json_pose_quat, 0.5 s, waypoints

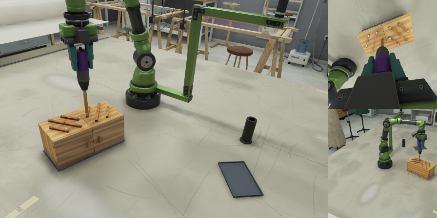R 380 33 1063, 2 2 -100, 91 -42 1, 37. Camera 879 607 1348, -75 -42 -51, -52 85 6
{"arm": {"position": [0.380, 0.033, 1.063], "rotation": [0.003, -0.844, -0.536, -0.012], "gripper": 0.037}}

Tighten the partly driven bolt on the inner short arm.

{"arm": {"position": [0.380, 0.033, 1.058], "gripper": 0.027}}
